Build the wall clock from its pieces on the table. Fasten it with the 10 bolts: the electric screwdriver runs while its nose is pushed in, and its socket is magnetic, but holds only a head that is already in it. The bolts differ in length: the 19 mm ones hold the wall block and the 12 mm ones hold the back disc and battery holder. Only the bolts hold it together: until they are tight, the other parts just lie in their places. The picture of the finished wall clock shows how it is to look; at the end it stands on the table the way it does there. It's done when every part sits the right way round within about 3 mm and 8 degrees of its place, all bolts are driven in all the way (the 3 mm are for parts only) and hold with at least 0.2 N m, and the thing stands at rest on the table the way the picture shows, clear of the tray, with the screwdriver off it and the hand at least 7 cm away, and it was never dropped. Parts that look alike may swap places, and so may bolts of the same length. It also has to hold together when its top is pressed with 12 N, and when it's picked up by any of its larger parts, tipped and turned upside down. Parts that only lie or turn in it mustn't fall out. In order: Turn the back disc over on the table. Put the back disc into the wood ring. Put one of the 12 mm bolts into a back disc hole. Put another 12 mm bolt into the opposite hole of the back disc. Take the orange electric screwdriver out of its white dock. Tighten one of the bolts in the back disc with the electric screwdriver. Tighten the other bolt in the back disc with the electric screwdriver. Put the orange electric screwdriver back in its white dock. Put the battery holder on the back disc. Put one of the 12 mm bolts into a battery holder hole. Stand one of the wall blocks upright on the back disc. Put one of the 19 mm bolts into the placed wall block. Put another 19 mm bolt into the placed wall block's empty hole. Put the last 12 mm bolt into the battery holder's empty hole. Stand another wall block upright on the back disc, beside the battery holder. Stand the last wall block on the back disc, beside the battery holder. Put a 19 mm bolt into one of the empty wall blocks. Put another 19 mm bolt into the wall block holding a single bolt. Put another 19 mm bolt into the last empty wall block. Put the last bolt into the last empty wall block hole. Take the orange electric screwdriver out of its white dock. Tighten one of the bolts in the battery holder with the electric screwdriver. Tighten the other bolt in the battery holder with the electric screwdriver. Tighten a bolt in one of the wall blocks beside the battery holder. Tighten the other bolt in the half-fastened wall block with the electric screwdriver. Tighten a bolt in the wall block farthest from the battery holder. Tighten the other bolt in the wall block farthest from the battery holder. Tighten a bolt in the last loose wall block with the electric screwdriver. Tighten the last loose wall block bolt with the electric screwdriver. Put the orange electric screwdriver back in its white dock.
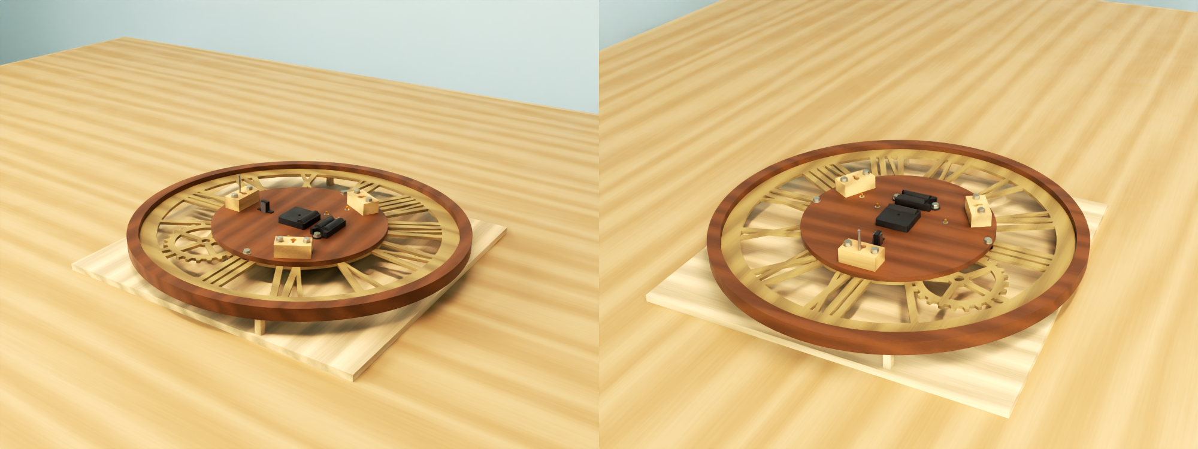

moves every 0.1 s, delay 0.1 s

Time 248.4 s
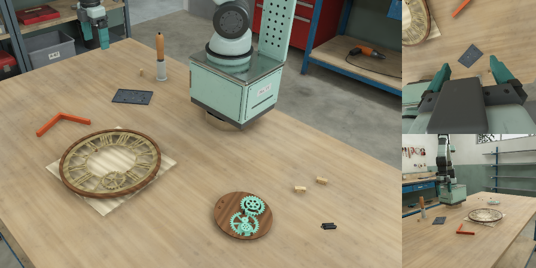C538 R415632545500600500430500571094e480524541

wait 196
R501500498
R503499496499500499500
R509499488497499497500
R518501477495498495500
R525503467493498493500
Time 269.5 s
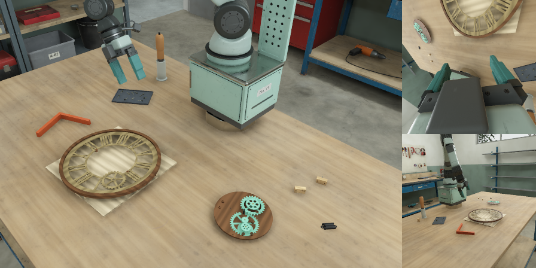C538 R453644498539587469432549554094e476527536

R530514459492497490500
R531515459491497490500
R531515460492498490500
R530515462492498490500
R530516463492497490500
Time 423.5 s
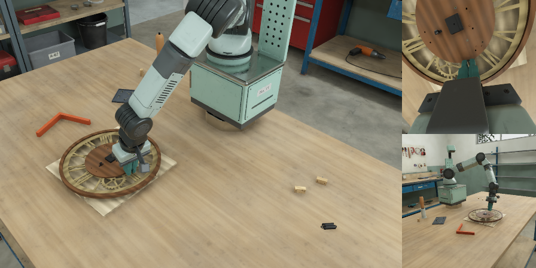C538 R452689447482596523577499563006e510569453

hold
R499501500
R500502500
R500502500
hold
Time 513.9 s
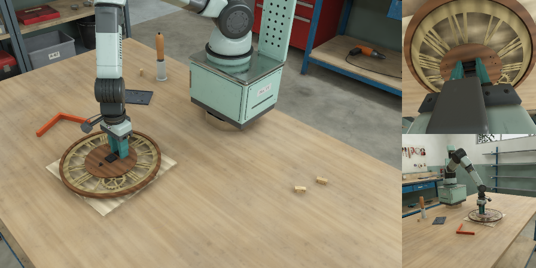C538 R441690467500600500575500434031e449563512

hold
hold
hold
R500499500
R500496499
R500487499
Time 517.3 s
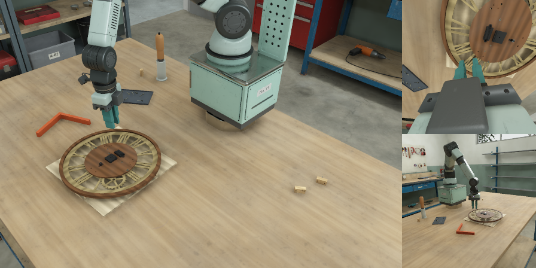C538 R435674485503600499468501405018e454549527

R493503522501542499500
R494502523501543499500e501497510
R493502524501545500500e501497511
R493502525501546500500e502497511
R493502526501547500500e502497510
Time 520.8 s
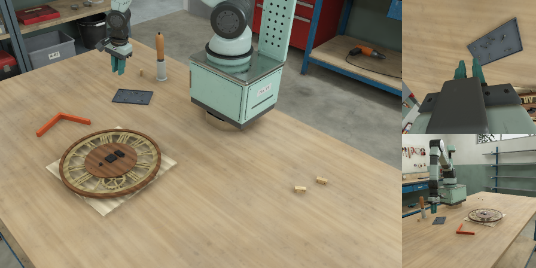C538 R423674572485599509586517452018e463541556

R500500500
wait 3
R500501500
R500503500
R500507500
R500513500
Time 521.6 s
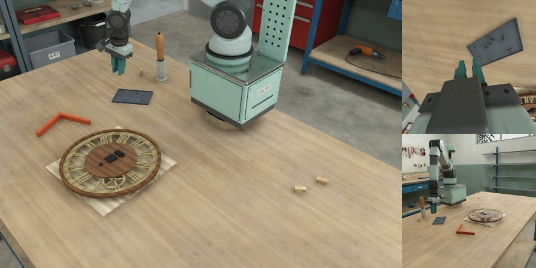C538 R423675572485598509586517452018e463542557

R500518500
R499522500
R499523500
R500520500
R501516500
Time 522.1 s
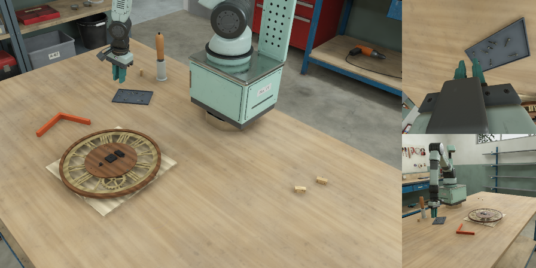C538 R423684572485599509586517452018e456549557

R501509500
R500504500
R500501500
hold
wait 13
R500501500499500500492
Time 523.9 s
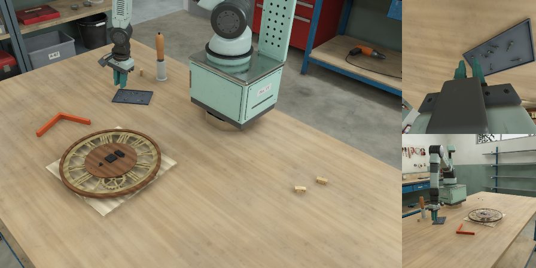C538 R424689572485598509586517452018e454553557

R500502500
R501503500
R501505499500501500500
R501508499
R502509499
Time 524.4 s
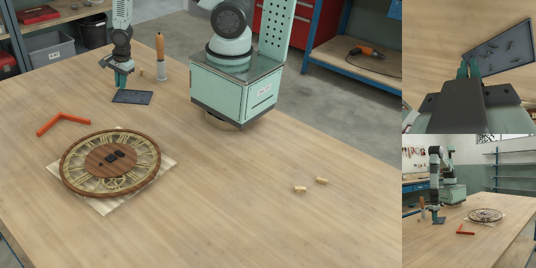C538 R424691571485599508586517451010e453554558

R502509499500501500500
R501508499
R500507499
R500506499
R501505499
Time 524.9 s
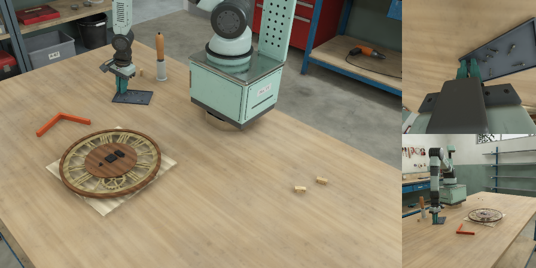C538 R424695571485599508585517451010e451558557

R501503500
hold
R500502500
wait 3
R500501500500500500497
hold
hold
R500502500500500500506
hold
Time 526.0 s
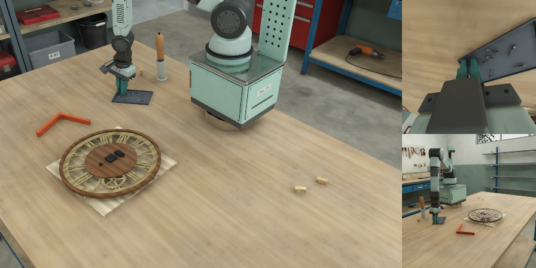C538 R424696571485599508585517451010e450559557

hold
R499501501501500501506
hold
hold
hold
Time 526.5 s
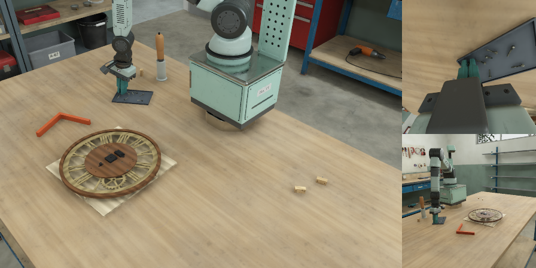C538 R425696571486599508585517451006e450559557

hold
R499500501
R498499501
R498496501500499501500
R500491500500496500500
R500490499500491500500
R500492498500486500500
R500495498500484500500
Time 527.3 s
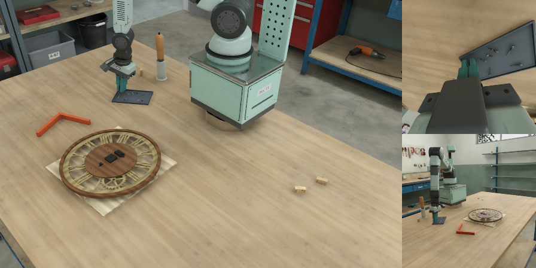C538 R424693571484598508588517457006e452556558

R500498498499483500500
R500500497499482500500
R500502497500482500500
R501504497500484500500
R500507497500486500500
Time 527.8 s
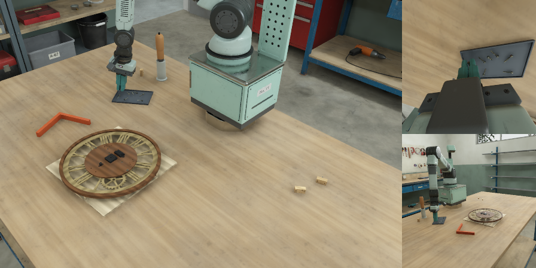C538 R424692569483598502598517487006e454555563

R500508498500491500500
R500507500
R500505501
R500503501500500500500
hold
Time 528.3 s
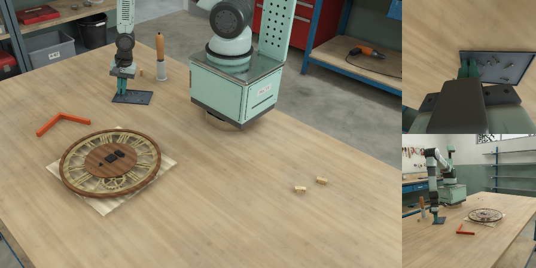C538 R425696569483599499599517501006e453559566

hold
R500500500
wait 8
R500500500500500500515
R500500500500500500504
R500500499
hold
R502502499500500499496
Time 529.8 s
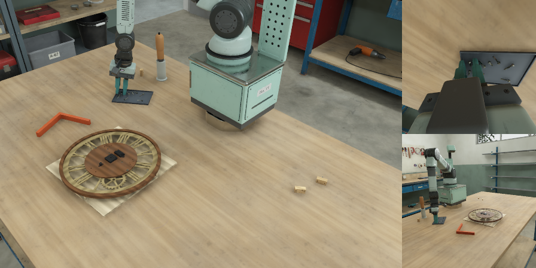C538 R424696569483599499599517502011e453559566

R500501500
hold
R501501500500500500497
hold
R501501500
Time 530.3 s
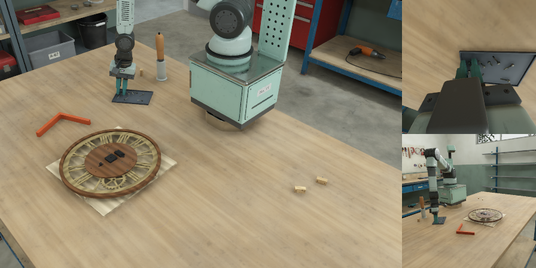C538 R425696569483599500599517502011e453559565

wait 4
R500500500
hold
R500497500
R500493500499500500500
R500491500496500500500
R500490499493500499500
R500491499489500498507
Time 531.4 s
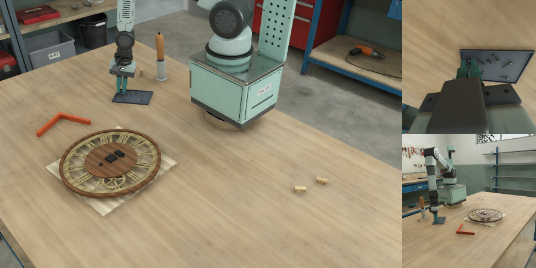C538 R425694568483599497599517501011e455557569

R499493499486499497500
R499495500484499498500
R499496500483500498500
R499497500482500498500
R499497500482499498500
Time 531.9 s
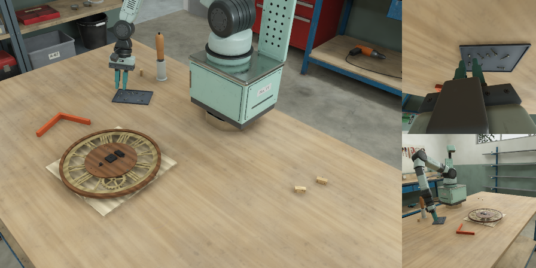C538 R424690568488595472599512498018e471564598

R499497500483498498500
R499498500483499498500
R499498500482499498500
R499498500483498498500e517540518
R500498500483498498500
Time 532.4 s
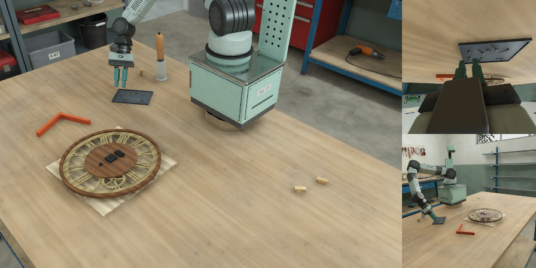C538 R424689568494582442600506498018e485584615

R500498500483498498500
R499499501482498498500
R499499500483498498500
R500500500485498499500
R500502501486499499500
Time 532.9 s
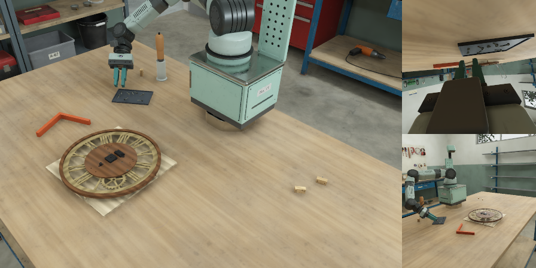C538 R423688568500559419600501500018e489604620

R499502501490499499500
R499501500494499499500
hold
R500501500499500500500
hold
